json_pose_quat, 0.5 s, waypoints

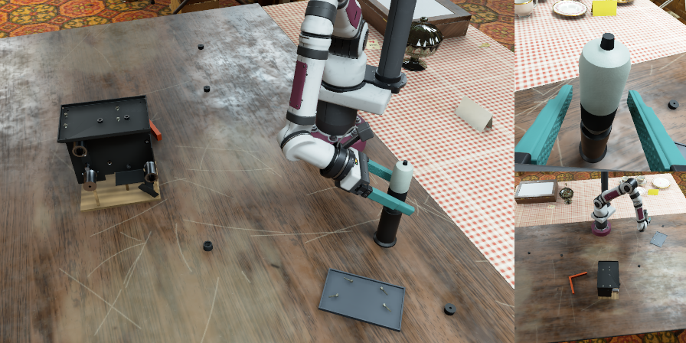R 276 221 130, -31 83 -47, 94 35 0, 64. Camera 1024 250 795, -68 -31 -66, -42 91 1
{"arm": {"position": [0.276, 0.221, 0.130], "rotation": [0.422, -0.491, -0.703, -0.294], "gripper": 0.064}}

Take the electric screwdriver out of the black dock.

{"arm": {"position": [0.276, 0.220, 0.130], "rotation": [0.422, -0.491, -0.703, -0.293], "gripper": 0.000}}
